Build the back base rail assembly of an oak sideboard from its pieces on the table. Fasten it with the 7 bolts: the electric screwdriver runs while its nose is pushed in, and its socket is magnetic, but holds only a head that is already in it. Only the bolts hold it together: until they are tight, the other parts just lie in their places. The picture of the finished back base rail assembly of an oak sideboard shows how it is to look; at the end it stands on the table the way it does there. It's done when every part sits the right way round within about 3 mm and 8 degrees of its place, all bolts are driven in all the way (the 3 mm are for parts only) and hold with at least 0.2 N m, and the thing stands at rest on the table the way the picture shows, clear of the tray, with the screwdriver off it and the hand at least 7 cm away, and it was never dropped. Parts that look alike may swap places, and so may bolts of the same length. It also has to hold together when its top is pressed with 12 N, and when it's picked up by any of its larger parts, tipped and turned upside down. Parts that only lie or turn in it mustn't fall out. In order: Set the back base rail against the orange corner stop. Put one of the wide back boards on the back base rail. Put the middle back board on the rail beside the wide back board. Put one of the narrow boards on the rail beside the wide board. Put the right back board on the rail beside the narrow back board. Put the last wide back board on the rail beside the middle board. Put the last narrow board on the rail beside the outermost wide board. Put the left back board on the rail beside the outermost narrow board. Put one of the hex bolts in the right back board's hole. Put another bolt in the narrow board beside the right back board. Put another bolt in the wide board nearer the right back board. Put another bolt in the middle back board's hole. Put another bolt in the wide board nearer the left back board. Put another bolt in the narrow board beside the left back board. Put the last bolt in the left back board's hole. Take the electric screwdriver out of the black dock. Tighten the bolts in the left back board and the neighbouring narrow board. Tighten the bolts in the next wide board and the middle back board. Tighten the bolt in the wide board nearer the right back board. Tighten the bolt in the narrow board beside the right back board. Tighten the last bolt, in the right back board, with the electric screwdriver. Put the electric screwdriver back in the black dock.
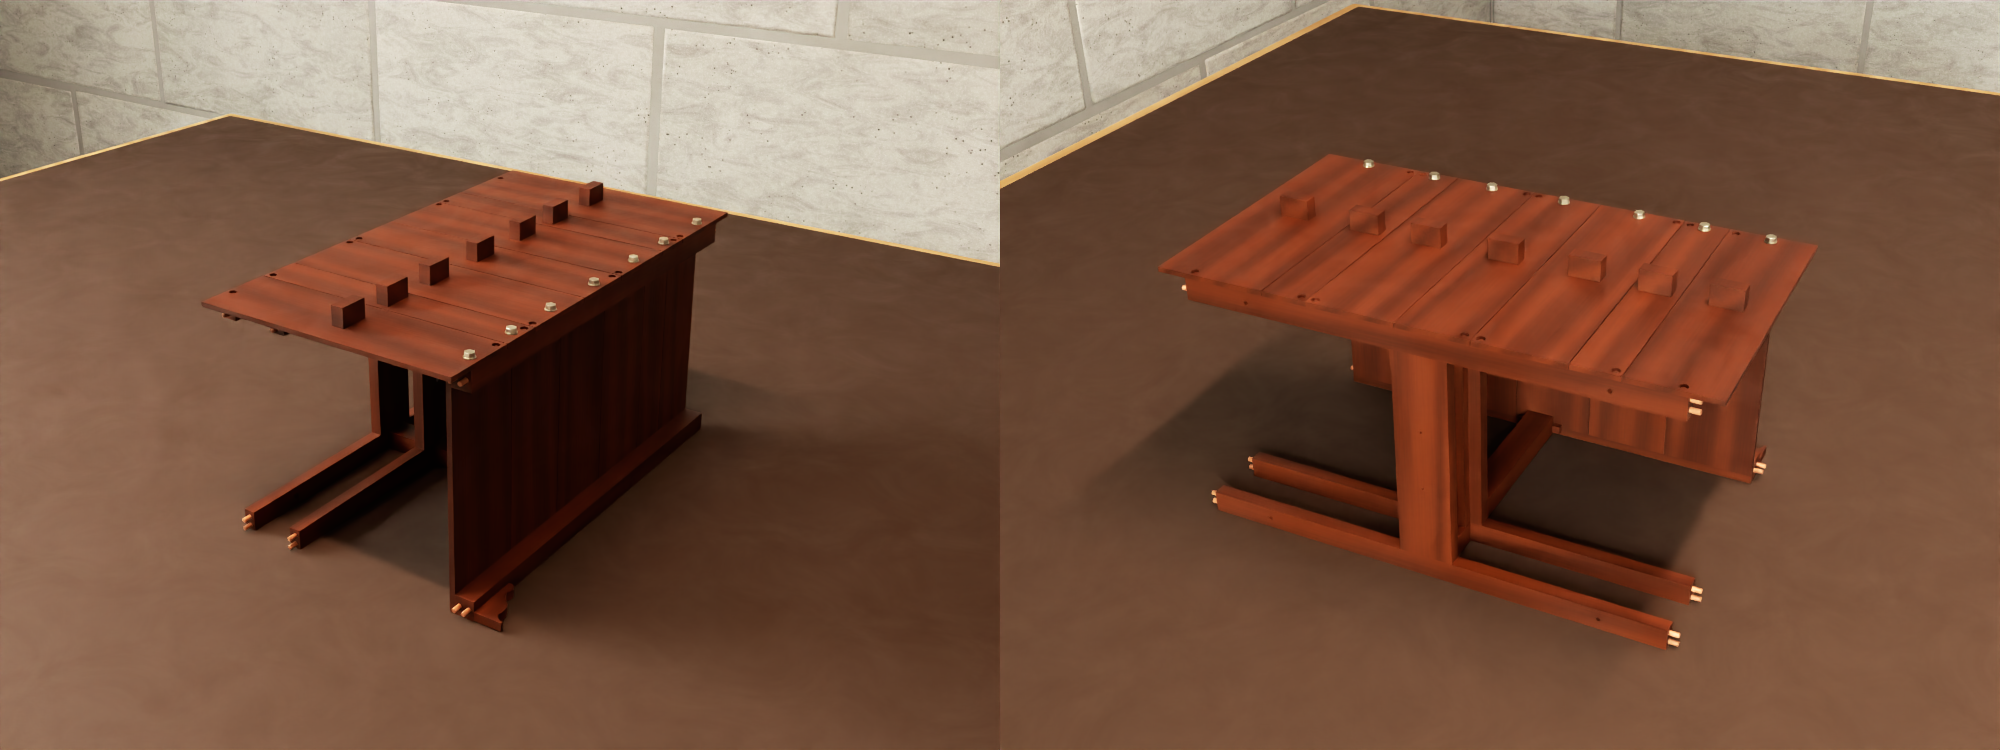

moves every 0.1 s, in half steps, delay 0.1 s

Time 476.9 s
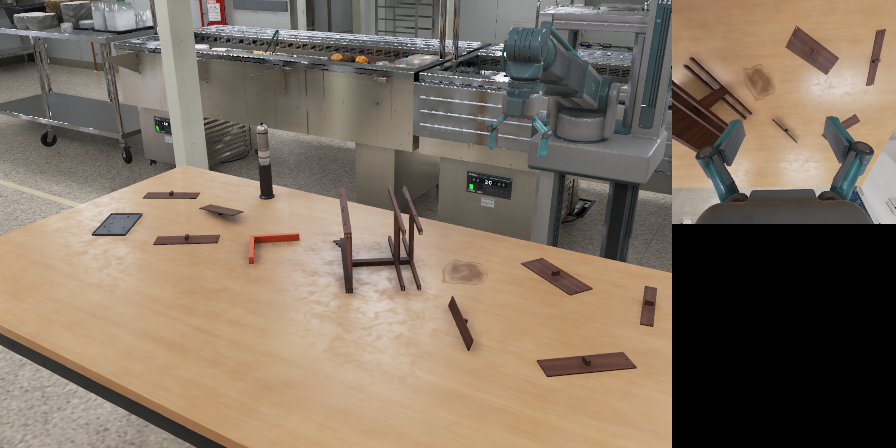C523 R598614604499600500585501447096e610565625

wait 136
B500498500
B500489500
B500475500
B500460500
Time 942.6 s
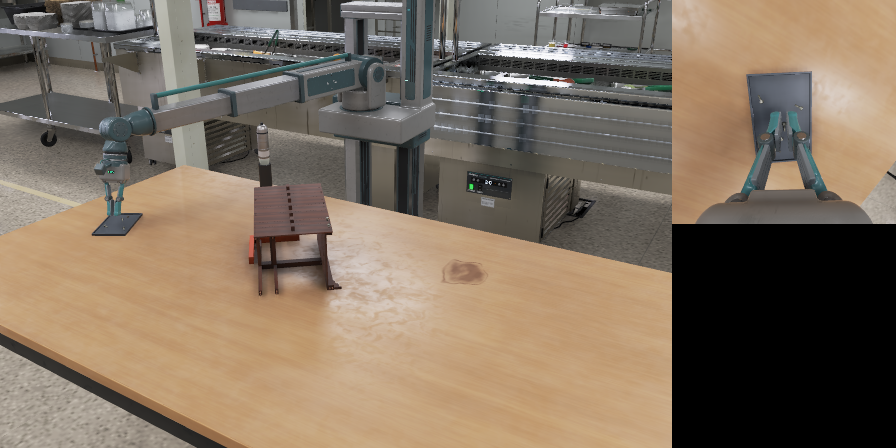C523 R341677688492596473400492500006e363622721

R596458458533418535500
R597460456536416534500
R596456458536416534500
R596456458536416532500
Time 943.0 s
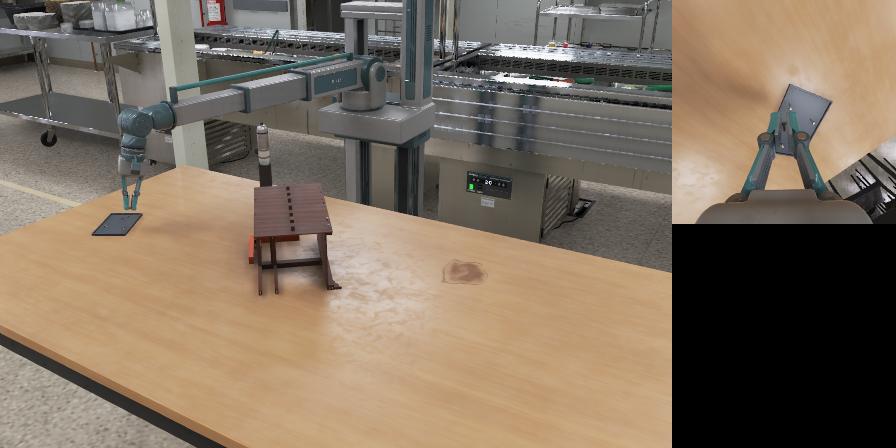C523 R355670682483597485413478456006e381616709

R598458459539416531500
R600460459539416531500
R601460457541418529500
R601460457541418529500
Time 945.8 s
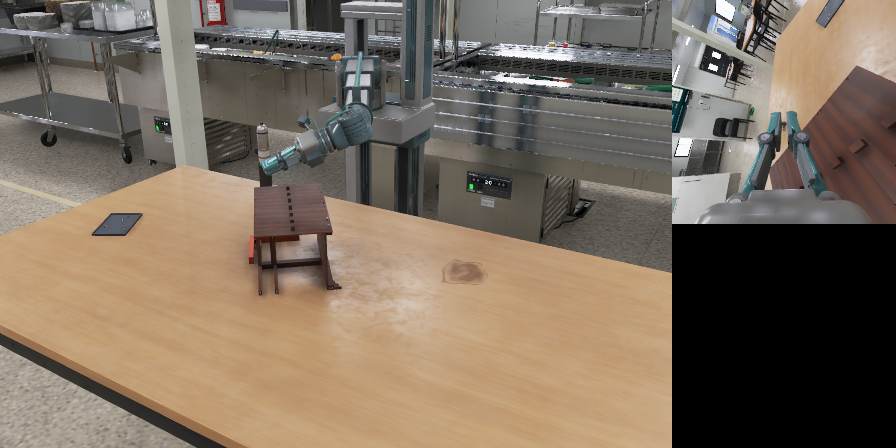C523 R461630634407534483518579559006e514611669

R620518449562460563500
R620526449565464562500
R618532450566470564500
R612540448566474566500
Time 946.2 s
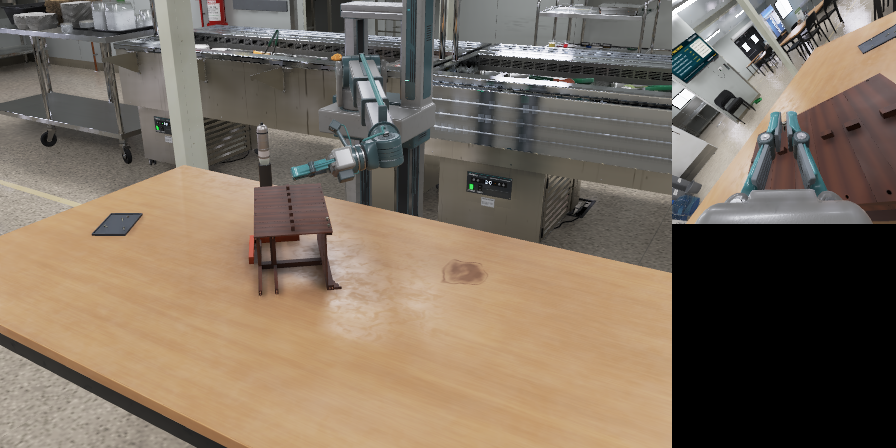C523 R479631626405511470480554582006e531625668

R606550448564478565500
R579556453552484556500
R547558462540488541500
R515552471523492526500
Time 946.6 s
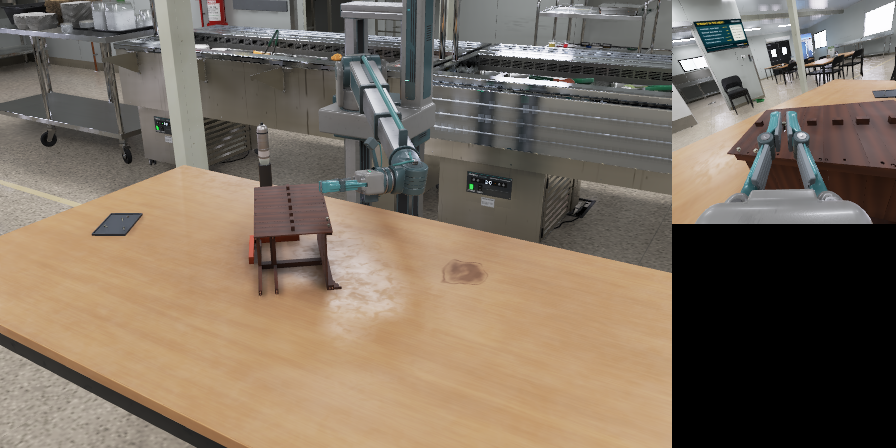C523 R493637619409493459459518589006e543640667

R497540482
R493524489505498506500
hold
hold
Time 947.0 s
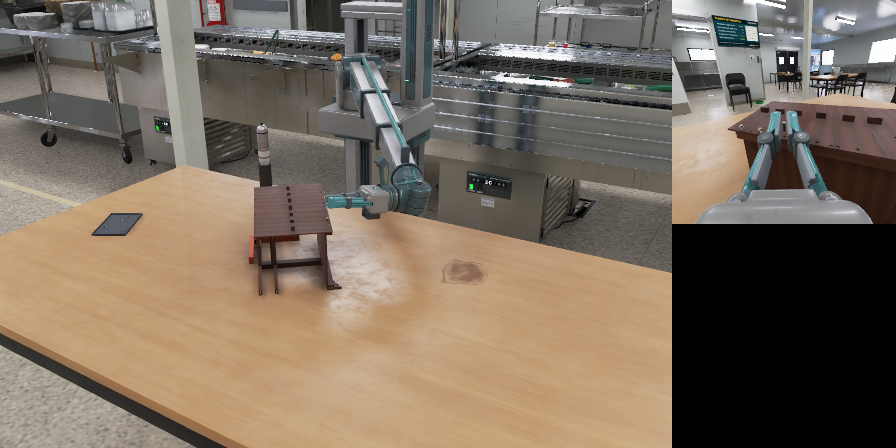C523 R497645615412486454454500589006e543650665

R498502499
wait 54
R500502500
R498508499
R496512499501500502500
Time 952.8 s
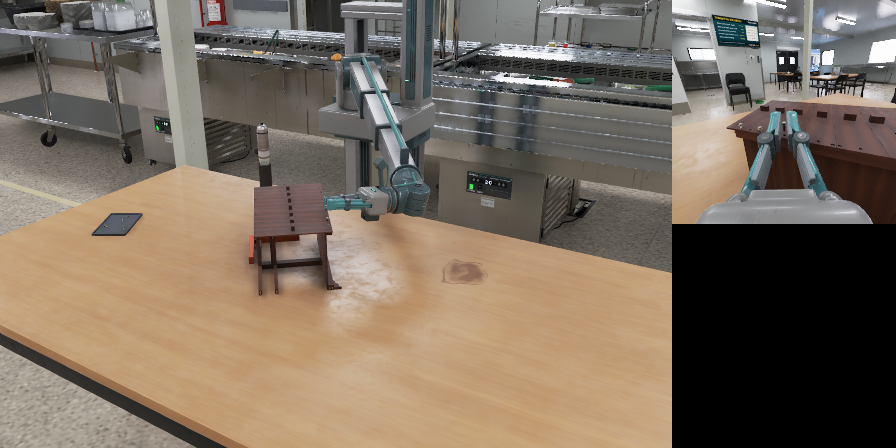C523 R496646614412486454454500589006e543650665

R496514499
hold
R499508498
hold
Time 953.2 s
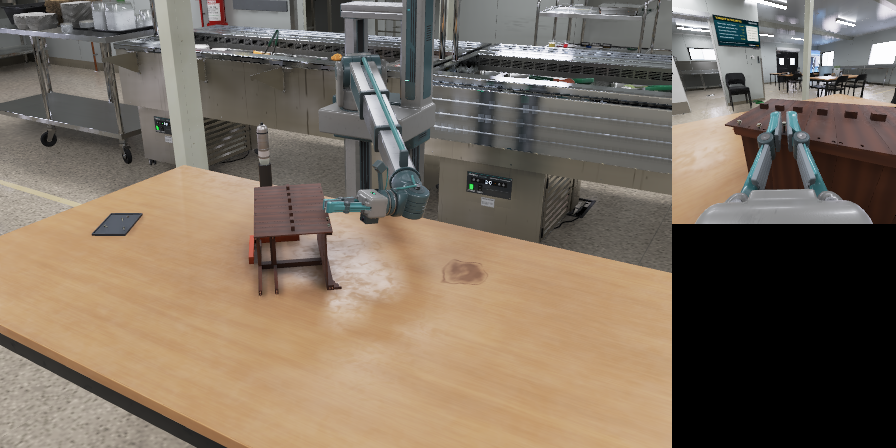C523 R496647614412485454454499589006e543652665

R501506498
R500506500
hold
R500504500
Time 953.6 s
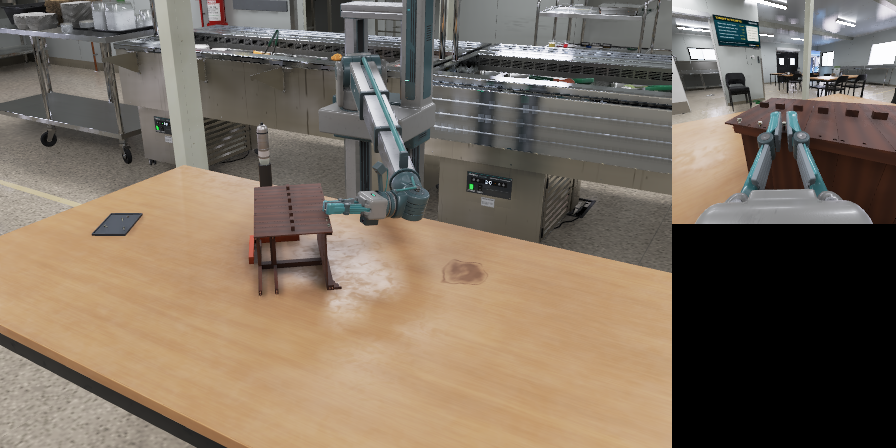C523 R496648614412485454454499589006e542653665

hold
hold
hold
hold
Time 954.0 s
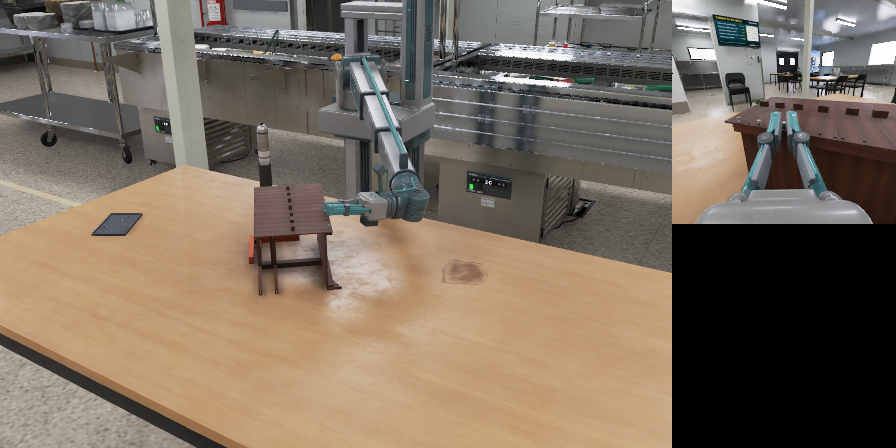C523 R496649614412485454454499589006e542653665

hold
hold
hold
hold
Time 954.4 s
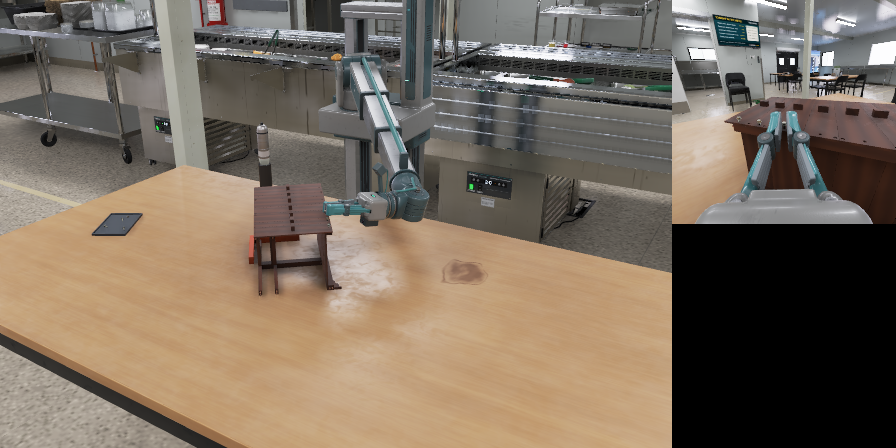C523 R496649614412485454454499589006e542653665

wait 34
R500500500500500500514
R500500500500500500507
hold
hold
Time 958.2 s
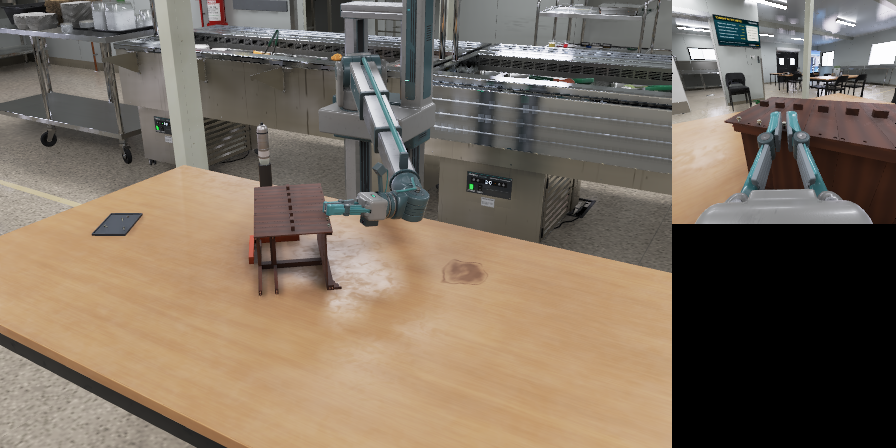C523 R496649614412485454454499589007e542653665

hold
hold
hold
hold
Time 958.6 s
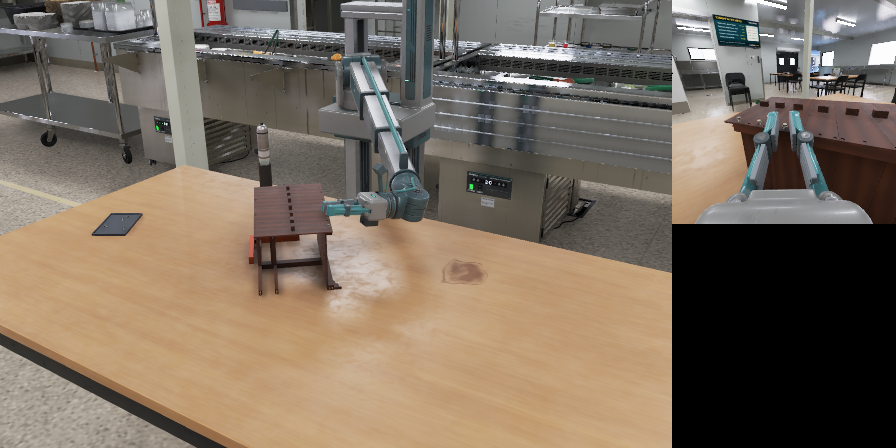C523 R496649614412485454454499589013e542653665

hold
hold
hold
hold
